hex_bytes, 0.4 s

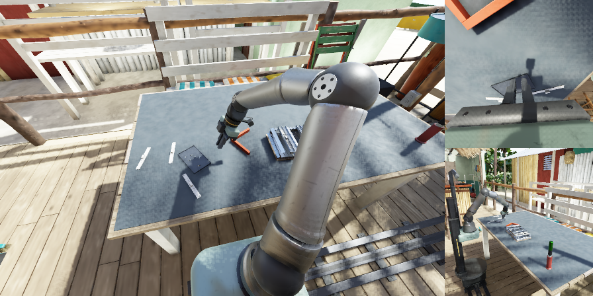R -12 545 513, -39 91 -14, 33 0 -94, 11. Base. Camera 629, 0 74 67, 100 0 0

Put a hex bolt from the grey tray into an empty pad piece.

4B8776A667BE5CA791E69800800800
